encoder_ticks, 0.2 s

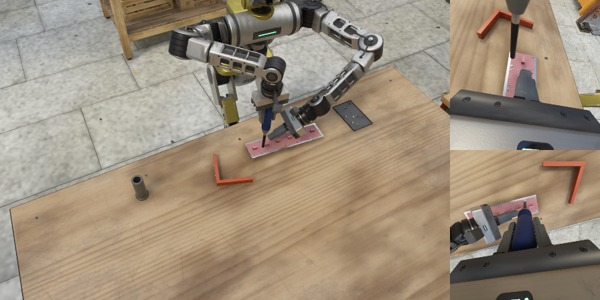R joints 127 32 -115 93 -59 85 53, 453 -146 971, 0 0 -100, 0 -100 0, 32. L joints 94 21 -115 93 -32 24 -67, 426 -100 820, -7 -82 -57, -100 8 0, 0. Torso joints 289. Base. Camera 1167 -568 1876, -56 21 -80, 35 94 0
3493,2412,734,3106,1373,3019,2646,32,3115,2290,743,3110,1684,2316,1284,0,289,0,0,2048

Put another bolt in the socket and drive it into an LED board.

3495,2413,735,3106,1374,3021,2645,0,3225,2298,654,3154,1697,2318,1335,14,289,0,0,2048
